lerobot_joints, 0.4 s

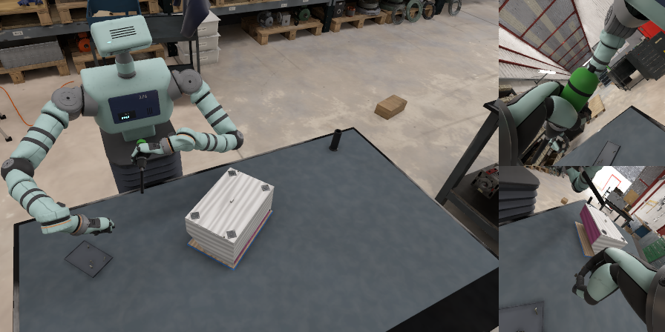R joints 63 54 -45 73 142 -102 -25, 522 -222 180, -21 0 -98, 6 100 -1, 0, tips 15 34 90, 16 45 91, 6 38 53. L joints 43 33 -36 127 100 -56 -1, 326 -63 283, -10 -65 -75, -4 76 -65, 0, tips 13 -35 102, 17 -40 104, 4 -37 101. Torso joints 248. Base. Camera 1314 -112 1151, -64 34 -69, 42 90 5
{"right_j1.pos": 63.1, "right_j2.pos": 53.9, "right_j3.pos": -45.4, "right_j4.pos": 72.8, "right_j5.pos": 141.8, "right_j6.pos": -102.1, "right_j7.pos": -24.9, "right_grip.pos": 0, "right_thumb_x.pos": 15.0, "right_thumb_y.pos": 34.3, "right_thumb_z.pos": 89.7, "right_index_x.pos": 15.8, "right_index_y.pos": 45.0, "right_index_z.pos": 90.9, "right_middle_x.pos": 5.7, "right_middle_y.pos": 38.1, "right_middle_z.pos": 52.8, "left_j1.pos": 43.4, "left_j2.pos": 32.5, "left_j3.pos": -35.9, "left_j4.pos": 126.6, "left_j5.pos": 100.2, "left_j6.pos": -56.2, "left_j7.pos": -1.3, "left_grip.pos": 0, "left_thumb_x.pos": 12.7, "left_thumb_y.pos": -34.9, "left_thumb_z.pos": 102.4, "left_index_x.pos": 17.4, "left_index_y.pos": -39.6, "left_index_z.pos": 103.7, "left_middle_x.pos": 3.9, "left_middle_y.pos": -37.3, "left_middle_z.pos": 101.4, "t1.pos": 248.3, "forward.pos": 0.0, "left.pos": 0.0, "turn_left.pos": 0.0}

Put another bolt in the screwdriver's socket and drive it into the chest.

{"right_j1.pos": 65.7, "right_j2.pos": 55.7, "right_j3.pos": -45.1, "right_j4.pos": 76.3, "right_j5.pos": 141.6, "right_j6.pos": -99.3, "right_j7.pos": -17.7, "right_grip.pos": 0, "right_thumb_x.pos": 15.2, "right_thumb_y.pos": 39.2, "right_thumb_z.pos": 86.8, "right_index_x.pos": 16.8, "right_index_y.pos": 40.6, "right_index_z.pos": 88.4, "right_middle_x.pos": 5.6, "right_middle_y.pos": 37.6, "right_middle_z.pos": 53.0, "left_j1.pos": 50.3, "left_j2.pos": 26.0, "left_j3.pos": -42.6, "left_j4.pos": 122.5, "left_j5.pos": 95.3, "left_j6.pos": -59.2, "left_j7.pos": -7.5, "left_grip.pos": 0, "left_thumb_x.pos": 19.6, "left_thumb_y.pos": -53.2, "left_thumb_z.pos": 94.3, "left_index_x.pos": 15.4, "left_index_y.pos": -18.7, "left_index_z.pos": 90.8, "left_middle_x.pos": 4.0, "left_middle_y.pos": -36.1, "left_middle_z.pos": 100.7, "t1.pos": 248.2, "forward.pos": 0.0, "left.pos": -0.1, "turn_left.pos": 0.0}
